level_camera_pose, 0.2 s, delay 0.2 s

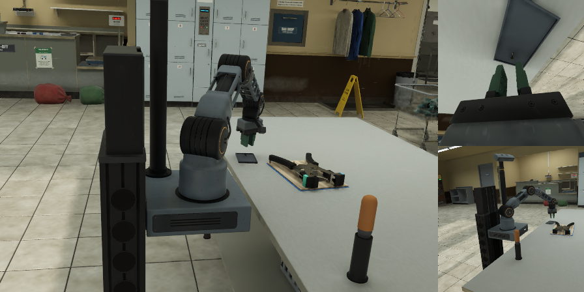R 143 505 1736, -5 99 11, -81 2 -58, 20. Base. Camera 567, 1 29 96, 100 -5 0
R536626684495599511419502442020 B500500500

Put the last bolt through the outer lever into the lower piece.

R533629688490597523409500459020
